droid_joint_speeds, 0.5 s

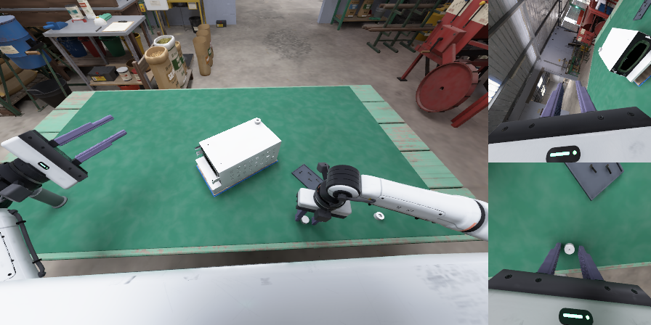R joints 36 57 -68 127 -127 86 81, 302 -226 19, 0 0 -100, -27 -96 0, 44. L joints -3 21 36 111 -80 72 -121, 483 315 301, 74 -67 0, -31 -34 -89, 32. Torso joints 390. Base. Camera 143 -4 589, 58 -3 -81, -5 -100 0

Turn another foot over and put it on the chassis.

[0.00, -0.01, 0.00, 0.00, -0.01, 0.02, 0.01, 0.88, 0.00, 0.00, 0.00, 0.00, 0.00, 0.00, 0.00, 0.75, 0.000, 0.000, 0.000, 0.000]
